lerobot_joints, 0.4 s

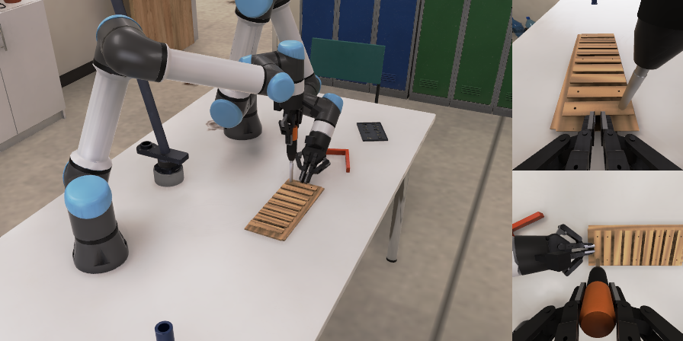R joints 47 22 87 109 90 48, 393 135 194, 1 2 -100, -2 -100 -2, 33. L joints -11 15 143 144 41 72, 431 170 32, -2 -76 -64, -100 2 0, 8. Camera 1014 -1300 1013, -40 76 -52, 89 45 -2
{"right_j1.pos": 47.0, "right_j2.pos": 21.8, "right_j3.pos": 86.7, "right_j4.pos": 109.1, "right_j5.pos": 89.9, "right_j6.pos": 48.2, "right_grip.pos": 39, "left_j1.pos": -10.8, "left_j2.pos": 15.1, "left_j3.pos": 142.6, "left_j4.pos": 143.8, "left_j5.pos": 41.4, "left_j6.pos": 71.7, "left_grip.pos": 9}

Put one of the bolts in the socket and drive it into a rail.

{"right_j1.pos": 47.1, "right_j2.pos": 21.2, "right_j3.pos": 85.7, "right_j4.pos": 107.7, "right_j5.pos": 90.1, "right_j6.pos": 48.3, "right_grip.pos": 17, "left_j1.pos": -10.6, "left_j2.pos": 15.6, "left_j3.pos": 142.6, "left_j4.pos": 144.5, "left_j5.pos": 41.7, "left_j6.pos": 72.0, "left_grip.pos": 11}
